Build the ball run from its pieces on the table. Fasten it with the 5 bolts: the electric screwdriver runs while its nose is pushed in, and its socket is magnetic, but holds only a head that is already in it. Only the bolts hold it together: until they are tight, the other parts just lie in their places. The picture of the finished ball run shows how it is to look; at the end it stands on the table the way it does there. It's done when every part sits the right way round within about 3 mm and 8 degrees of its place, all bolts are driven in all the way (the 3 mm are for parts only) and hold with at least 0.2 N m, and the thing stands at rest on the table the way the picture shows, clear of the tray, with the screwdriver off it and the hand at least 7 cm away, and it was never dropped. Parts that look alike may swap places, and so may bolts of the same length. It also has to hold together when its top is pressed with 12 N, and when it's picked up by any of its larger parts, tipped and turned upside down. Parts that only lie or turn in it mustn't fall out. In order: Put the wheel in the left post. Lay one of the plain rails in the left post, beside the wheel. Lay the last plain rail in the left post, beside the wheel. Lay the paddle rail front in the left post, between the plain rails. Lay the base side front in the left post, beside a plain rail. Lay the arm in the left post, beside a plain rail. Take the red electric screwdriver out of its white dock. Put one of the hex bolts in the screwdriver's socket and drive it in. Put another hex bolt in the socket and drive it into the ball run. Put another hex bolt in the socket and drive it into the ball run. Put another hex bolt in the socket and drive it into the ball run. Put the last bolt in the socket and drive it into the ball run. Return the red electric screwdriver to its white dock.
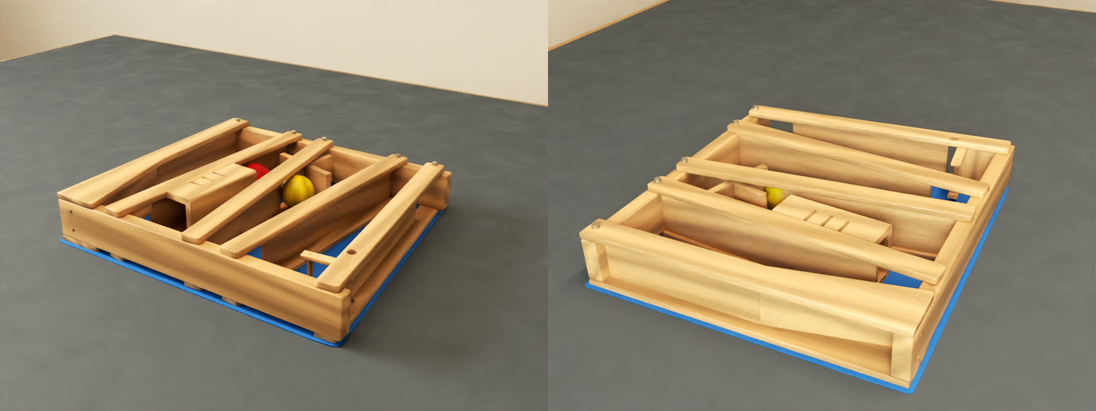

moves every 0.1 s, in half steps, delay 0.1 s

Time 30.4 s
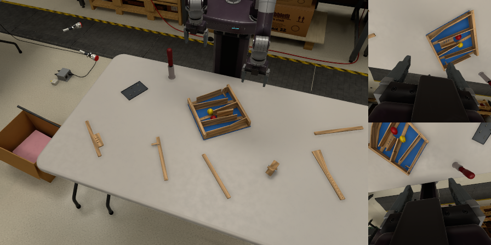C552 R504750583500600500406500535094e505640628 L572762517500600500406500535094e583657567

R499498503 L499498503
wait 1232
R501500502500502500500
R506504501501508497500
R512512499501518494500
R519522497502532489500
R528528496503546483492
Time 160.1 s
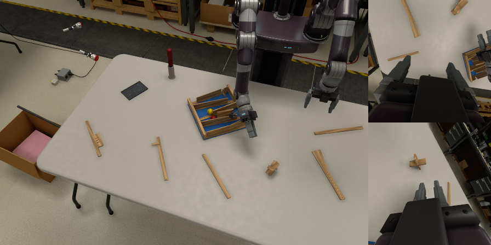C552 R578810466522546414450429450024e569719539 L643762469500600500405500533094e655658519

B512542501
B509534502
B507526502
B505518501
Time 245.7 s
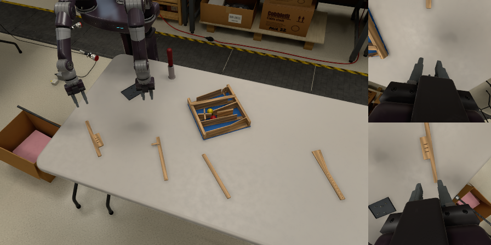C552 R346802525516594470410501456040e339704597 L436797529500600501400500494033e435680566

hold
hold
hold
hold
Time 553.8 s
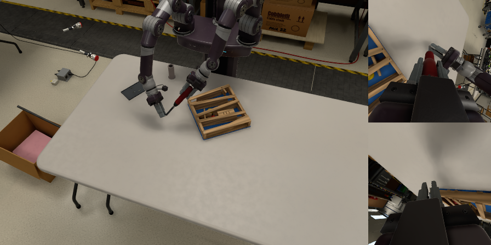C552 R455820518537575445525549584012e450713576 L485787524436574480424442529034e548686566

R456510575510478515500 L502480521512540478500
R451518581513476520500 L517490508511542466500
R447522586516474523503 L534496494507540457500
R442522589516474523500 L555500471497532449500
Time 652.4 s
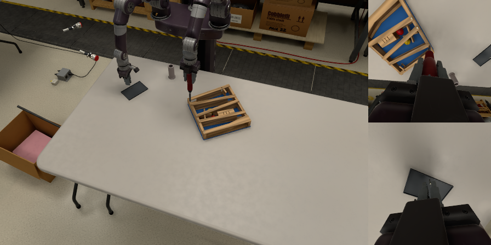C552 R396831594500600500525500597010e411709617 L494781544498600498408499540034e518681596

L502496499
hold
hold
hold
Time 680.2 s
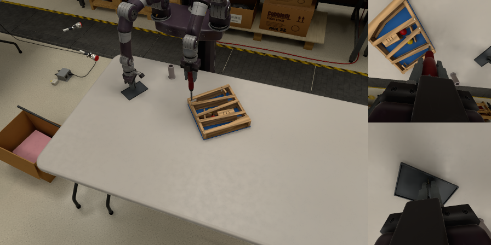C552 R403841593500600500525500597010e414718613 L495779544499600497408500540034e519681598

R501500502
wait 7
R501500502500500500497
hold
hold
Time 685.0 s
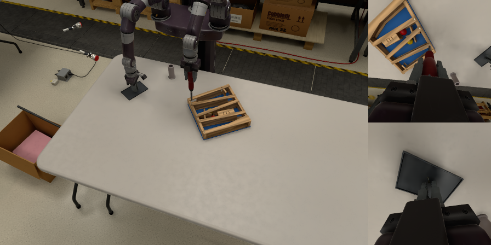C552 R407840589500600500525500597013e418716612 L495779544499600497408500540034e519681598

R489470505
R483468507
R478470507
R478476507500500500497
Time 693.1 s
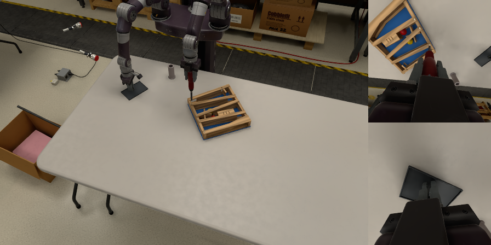C552 R400841591500600500523500597003e413719614 L495779544499600497408500540034e519681598

R500500500500500500497
R501500502
hold
R501500502500500500508
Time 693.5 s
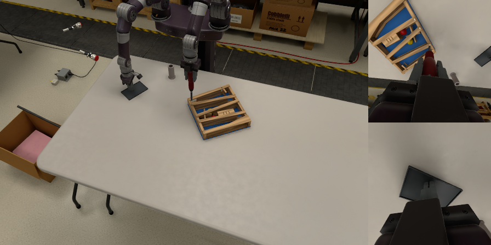C552 R400841591500600500523500597002e413719613 L495779544499600497408500540034e519681598

hold
hold
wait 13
R501500502500500500490 L501496504501500502500
R501496502 L496494515503500505500
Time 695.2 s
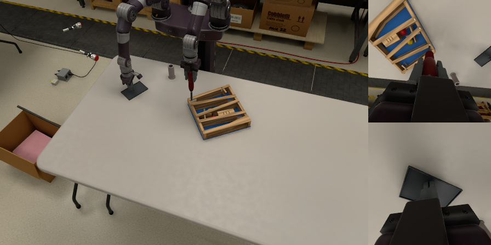C552 R400841591500600500523500597002e413719613 L495779544498600497408500540034e519681598

R501490502 L488494529507502510500
R504478502 L479494548512504518500
R511466502499500496500 L472496567516504528500
R528460503498498489500 L462496583517502537500
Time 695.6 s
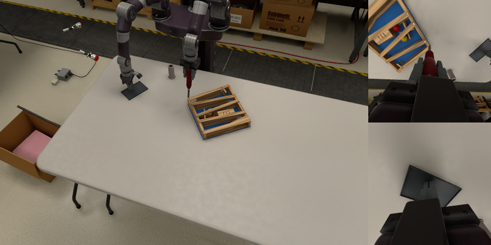C552 R400839591500600500523500597002e413717614 L492779550491600502409490541034e520679600

R548458504495498482500 L453498592518500545500
R570464497491498472500 L448500585514494553500
R588474487486498464500 L452506568506486556500
R597482472476496461500 L465520545497478553500
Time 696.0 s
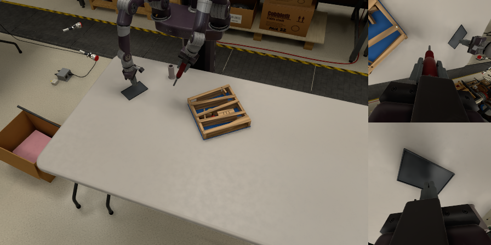C552 R410831591513599497522500598002e416709616 L482779568459590513418457538034e524676605

R597488454466496460500 L479532523489470548500
R588490437454498463500 L498540504484468534500
R573490425446500469500 L510540493484472523500
R552492427446502476500 L513530494489478512500
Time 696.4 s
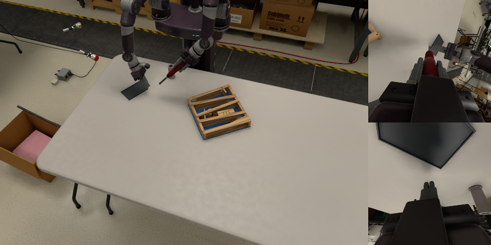C552 R432828579541586471522521595002e420715619 L477787573428569492431432526034e528685605

R537494437450504483500 L511520495492486506500
R521494455462504489500 L506508498497494502500
R509496474475502495500 L503502501
R504498488487502499500
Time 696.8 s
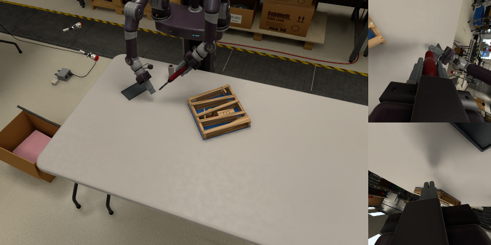C552 R438827567549570447527545585002e421722620 L478791572427566483432430523034e528688604

L501498502498500501500
R502498499
hold
hold
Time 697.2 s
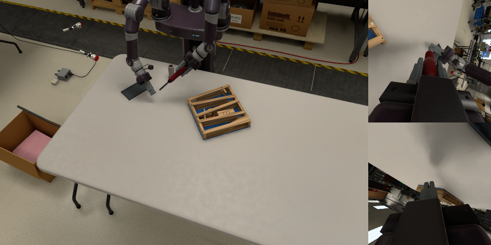C552 R439827565549566443528550582002e421724621 L478792572427566482432431523034e528688604

hold
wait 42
R506496501
R520486501
R531478503
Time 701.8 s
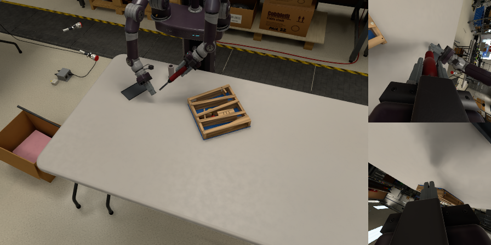C552 R440827565549566443528550582002e422724621 L478792572427566482432431523034e528688604

R527480504
R515488504
R505494504
R502496503
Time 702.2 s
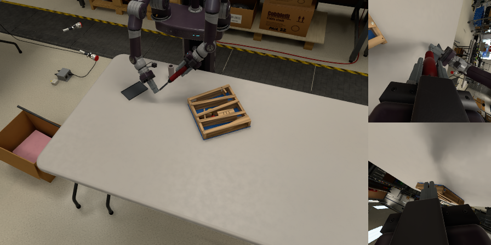C552 R444823566549567443528550582002e425720621 L478792572427566482432431523034e528688604

R501496502
hold
hold
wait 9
R504498502
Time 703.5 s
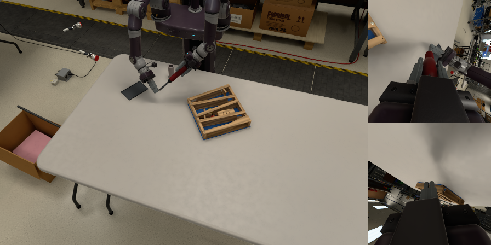C552 R444823566549566443528550582002e426720621 L478792572427566482432431523034e528688604

hold
R507496503
R507492503
R509490503
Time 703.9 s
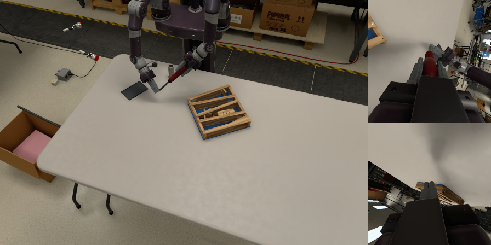C552 R445823566548567443528550582002e426719621 L479791572427566482432431523034e528688604

R509490503
R508492502
hold
R504496502
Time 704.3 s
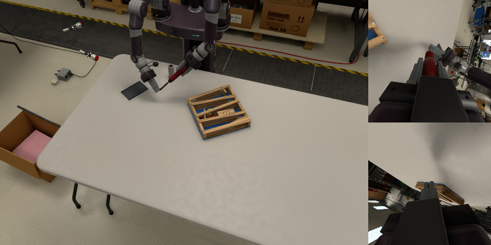C552 R446822566548567443528550582002e427718621 L479791572427566482431431523034e528688605

R499500503
R498500501
hold
L499498503499500503500
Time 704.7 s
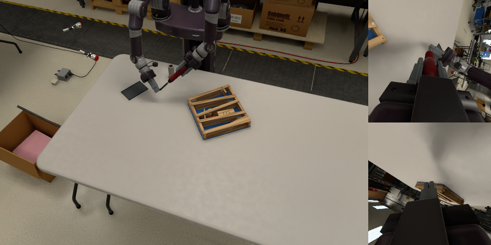C552 R445823566548567443528550582002e427719621 L479792572427566482432431523034e528688605

hold
hold
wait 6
R501498502499500498514
R501498502499500498510
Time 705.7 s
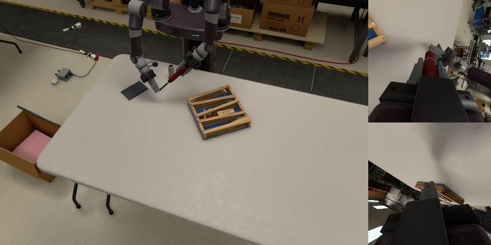C552 R446823566549567443528550582002e427719621 L479792572427566482432431523034e528688605

hold
hold
L501496502
hold
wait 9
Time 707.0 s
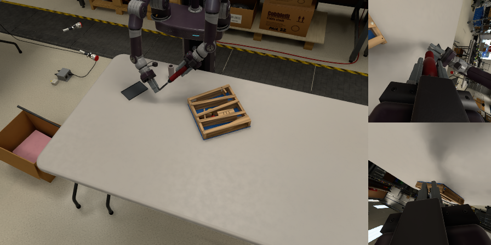C552 R446823566549566443528550582012e426719621 L479792572427566482432430523034e528688604

hold
hold
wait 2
R499494506 L505494504
R493488512499498503500 L506490506500502500500
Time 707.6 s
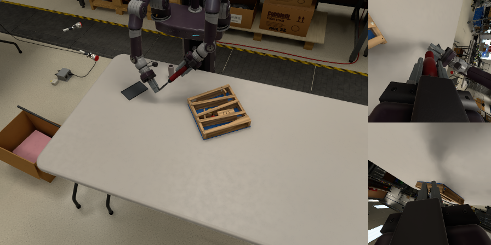C552 R445822566549566443528550582012e426719622 L479791572427566482432430523034e528688604

R486478522502490506500 L504484514503508498500
R476470533504480509500 L501480523509514496500
R460464544506466516500 L498478533517524489500
R445462554508456523500 L496478537518532481500
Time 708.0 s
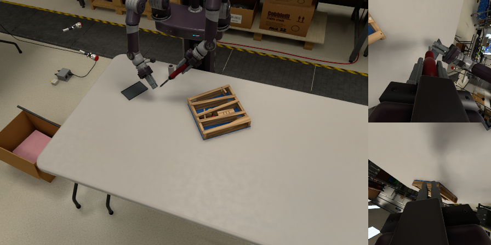C552 R440816573551571452512550586012e422712625 L479788577429570496431432526034e528684605

R431464558511450531500 L502484525517534467500
R417466560513448537500 L513486508513534458500
R408470554514452539500 L526490481504528452500
R404474547514456539500 L535490452493518450500
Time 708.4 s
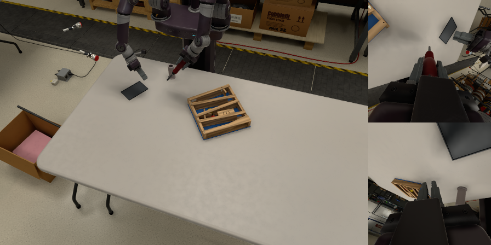C552 R422809585545586476469540586012e417700629 L482785578456588518421453538034e523678604

R401474539514462539500 L539488428482510452500
R397472533511466538500 L535484416476504456500
R396468528511468538500 L527482417475500466500
R396466524511470538500 L519480427476498475500
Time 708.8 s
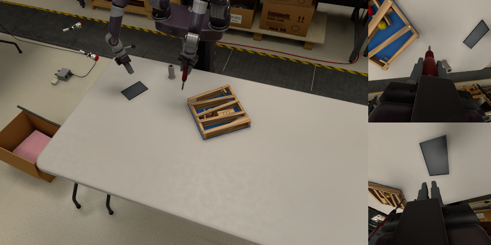C552 R403804592526596490441524577012e415695631 L489783563486599507413484546034e519677603

R408468518511476534500 L514484452483498485500
R422472513507482529500 L508490473489500491500
R443478509506486523500 L504492488
R465486504504490514500 L502494496
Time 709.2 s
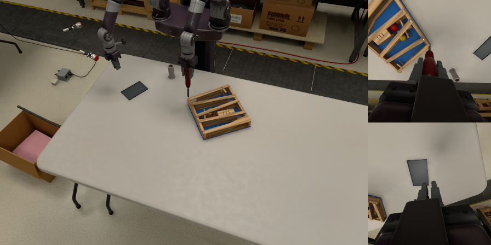C552 R383798595504600499425504566012e413691634 L491781554497600497411499546034e517678602

R482492502
R494496502501498504500 L503496501
hold
L501494502499500498500
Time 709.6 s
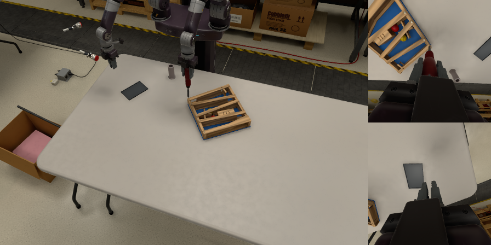C552 R380797595500600500424500564012e413691634 L491781553497600496411499546034e517678602

L501496502
hold
hold
hold
hold
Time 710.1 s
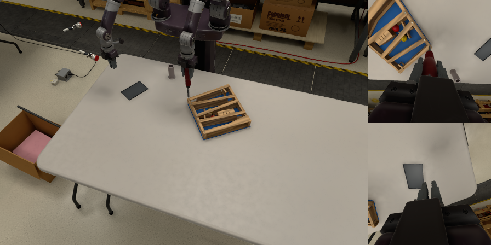C552 R381797595500600500424500565012e413691634 L491781553498600496411500546034e517678602

hold
hold
hold
hold
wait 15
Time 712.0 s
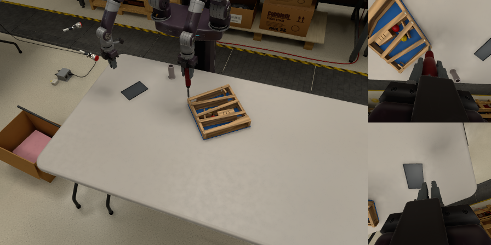C552 R381797595500600500424500565012e413691634 L491781553498600496411500546034e517678602

hold
hold
hold
hold
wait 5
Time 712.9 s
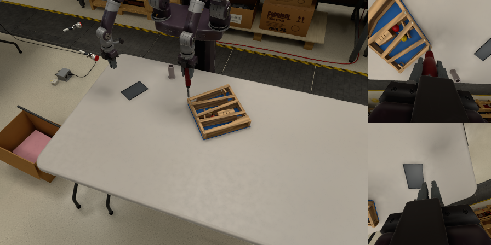C552 R381797595500600500424500565012e413691634 L491781553498600496411500546034e517678602

hold
hold
hold
hold
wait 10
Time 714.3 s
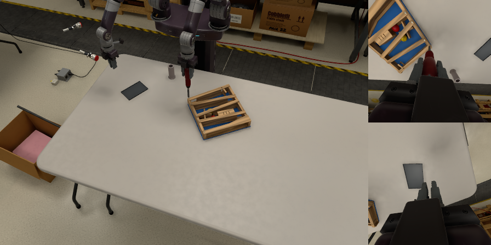C552 R381797595500600500424500565012e413691634 L491781553498600496411500546034e517678602

hold
hold
hold
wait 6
L504500507
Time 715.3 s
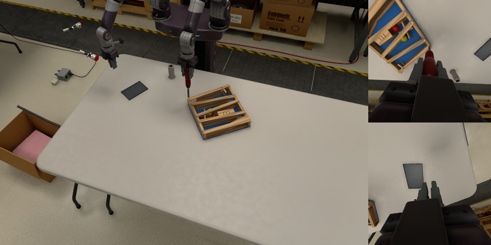C552 R381797595500600500424500565012e413691634 L491781553498600496411500546034e517678602

L507506510
L507508510
L504506507
L503502505
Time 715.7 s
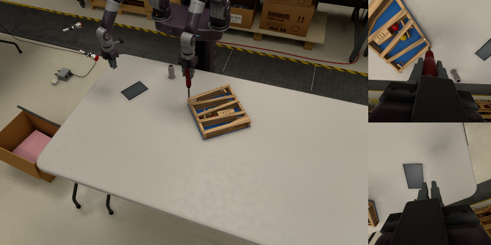C552 R381797595500600500424500565012e413691634 L492783555498600496411500546034e517678602

L504500502
hold
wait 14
L499498503
L499500503
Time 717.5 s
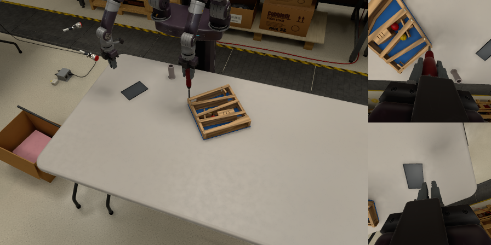C552 R381797595500600500424500565012e413691634 L492783555498600496411500546034e517678602

L501502502
L501502502
L501502502
L501500502
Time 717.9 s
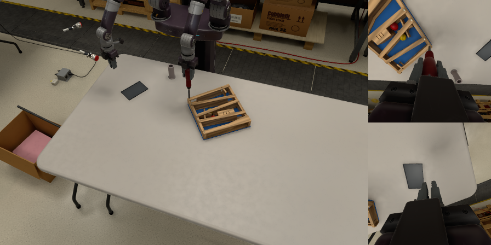C552 R381797595500600500424500565012e413691634 L492784555498600496411500546034e517679602

hold
hold
hold
hold
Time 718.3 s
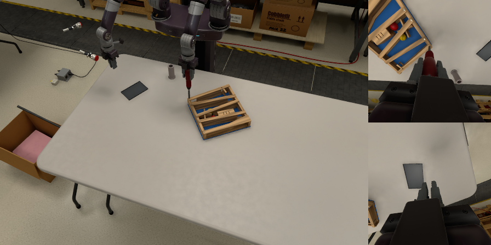C552 R381797595500600500424500565012e413691634 L492785555498600496411500546034e517679601

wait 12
L501498502
L501502502
L503504501
hold
hold
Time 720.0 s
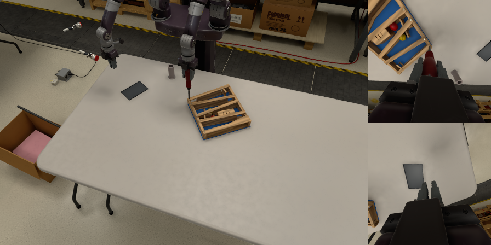C552 R381797595500600500424500565012e413691634 L492786555498600496411500547034e517679601

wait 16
L501500502
L501504502
L501508502
hold
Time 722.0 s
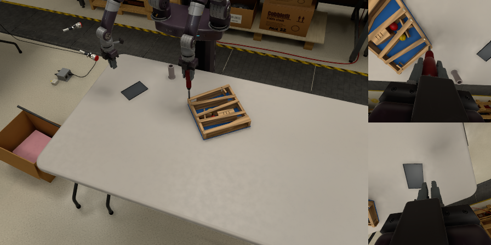C552 R381797595500600500424500565012e413691633 L492786555498600496411500546034e516679601

L501506502
L501508502
L501508502499500503500
hold
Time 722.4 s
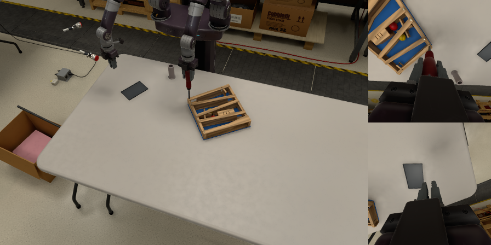C552 R381797595500600500424500565012e413691633 L492787555498600496411500546034e516680600

L501508502
hold
L501508502
hold
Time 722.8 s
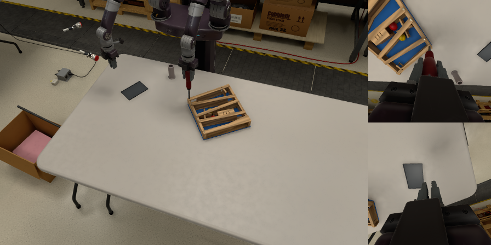C552 R381797595500600500424500565012e413691633 L492787555498600496411500546034e516680600

L501510502
hold
hold
hold
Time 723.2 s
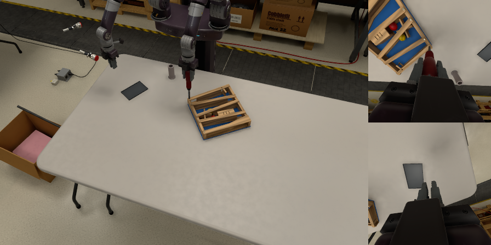C552 R381797595500600500424500565012e413692633 L492787555498600496411500546034e516680600

hold
hold
hold
hold
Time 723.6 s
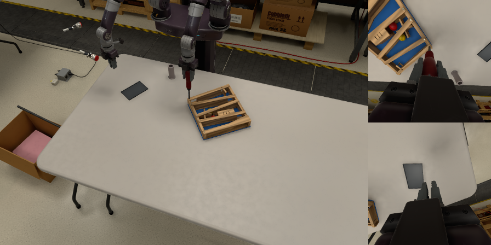C552 R381797595500600500424500565012e413692633 L492787555498600496411500546034e516680600

L501510502
hold
hold
hold
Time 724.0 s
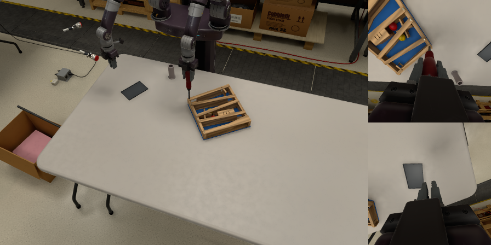C552 R381797595500600500424500565012e413692633 L492787555498600496411500546034e516680600

hold
hold
hold
L501510502
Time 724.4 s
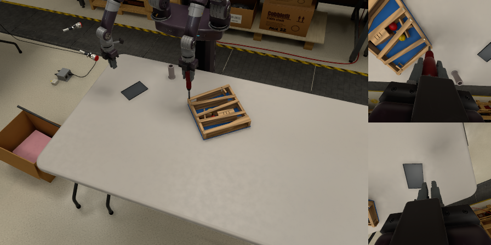C552 R381797595500600500424500565012e413692633 L492787555498600496411500546034e516680600

hold
hold
hold
hold
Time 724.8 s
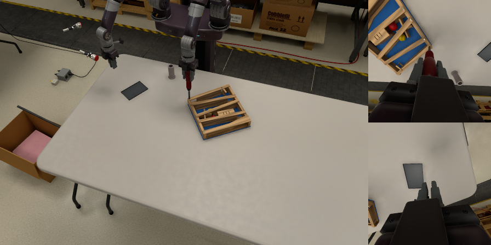C552 R381797595500600500424500565012e413692633 L492788555498600496411500546034e516680600

hold
L501510502
hold
hold
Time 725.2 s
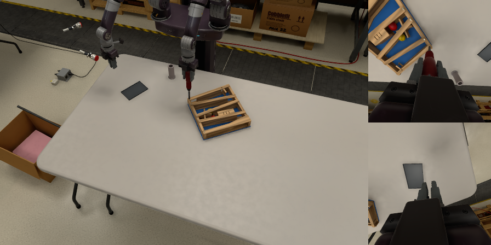C552 R381797595500600500424500565012e413691633 L492788555498600496411500546034e516680600

hold
hold
hold
hold
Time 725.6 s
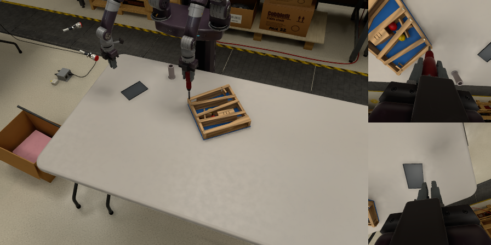C552 R381797595500600500424500565012e413692633 L492788555498600496411500546034e516681600

hold
hold
hold
hold
